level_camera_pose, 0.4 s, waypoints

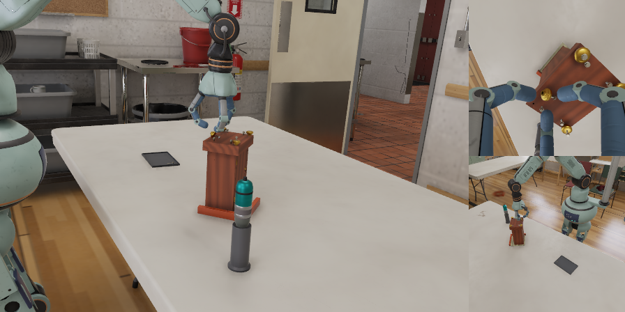R -36 277 1122, -5 100 3, 98 6 -17, 32, tips 0 -24 133, 21 12 133, -20 12 133. Base. Camera 494, 2 29 96, 100 -6 0
R491569531495600503598506483032t500500500i500500500m500500500 B500500500

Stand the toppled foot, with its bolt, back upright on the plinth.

R491571530499600500600501501032m499500501
